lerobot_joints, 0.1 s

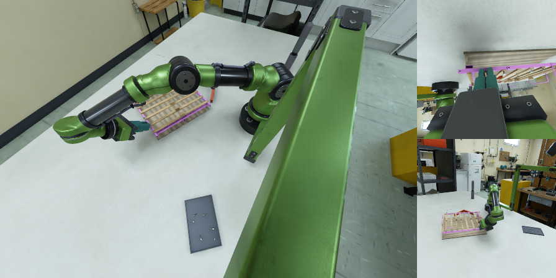R joints -42 70 16 40 -92 142 -85, 382 299 66, -11 -67 -73, 99 -15 -1, 6. Camera 12 444 528, 23 -41 -88, -87 -49 0
{"j1.pos": -42.3, "j2.pos": 70.1, "j3.pos": 16.1, "j4.pos": 39.6, "j5.pos": -91.8, "j6.pos": 142.5, "j7.pos": -85.4, "grip.pos": 7}

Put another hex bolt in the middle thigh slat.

{"j1.pos": -42.1, "j2.pos": 70.1, "j3.pos": 16.5, "j4.pos": 40.0, "j5.pos": -91.5, "j6.pos": 141.8, "j7.pos": -84.6, "grip.pos": 4}
